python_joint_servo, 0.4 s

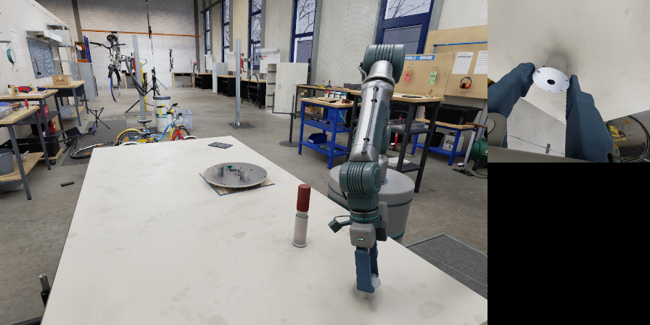R joints -40 40 98 21 43 -99, 438 422 47, -13 20 -97, -83 -55 0, 56. Torso joints 87. Base. Camera 952 808 530, -37 -87 -33, -92 39 1
arm.servo_j([-0.700, 0.695, 1.705, 0.362, 0.746, -1.721])
arm.gripper.move(0.056)
torso.move(0.087)
base.move(0.000, 0.000, 0.000)

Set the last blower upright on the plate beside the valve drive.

arm.servo_j([-0.849, 0.708, 1.640, -0.076, 0.805, -1.257])
arm.gripper.move(0.047)
